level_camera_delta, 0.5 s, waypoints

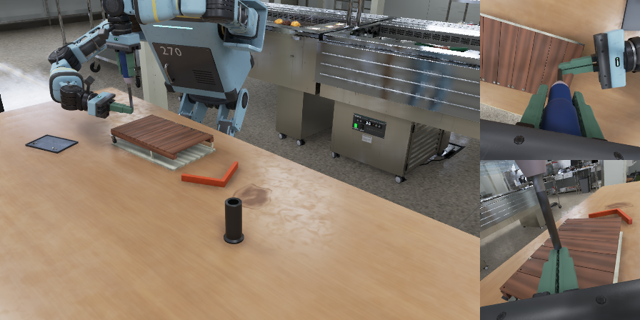R -376 500 1399, 97 15 -18, -18 0 -98, 1. L -367 368 1397, 2 100 -1, -79 2 61, 34. Base. Camera 619, 0 44 90, 100 0 0

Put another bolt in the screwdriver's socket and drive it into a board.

R500499500500500500501 L499497500500500501486 B500500500
